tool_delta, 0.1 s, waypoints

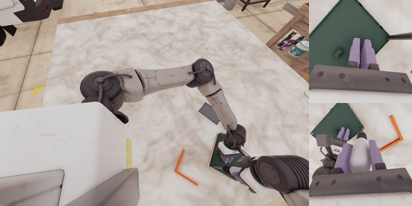R 326 454 -76, 11 98 -18, -83 -1 -56, 34. L 382 624 -36, 5 79 -61, -100 -1 -10, 8. Base. Camera 1460, 0 91 42, 100 0 0

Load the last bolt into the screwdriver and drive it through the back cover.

R499500503500500500479 L500500500501502501501 B500500500
